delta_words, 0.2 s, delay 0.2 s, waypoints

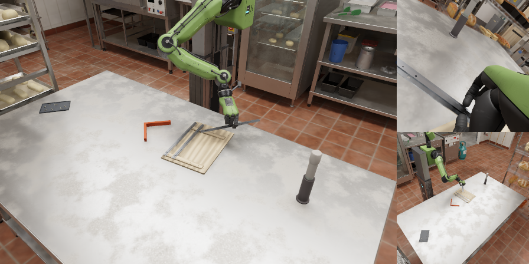R 151 780 1103, 1 100 -9, 24 -8 -97, 7, tips 18 32 106, 18 61 108, 6 45 63, -10 43 55. Base. Camera 845, 0 59 81, 100 0 0

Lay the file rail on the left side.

R left 18 near 22 tipaway 2 ccw 14 tipleft 1 close 7t500505497i501494497m500500500r500499500 B499500500
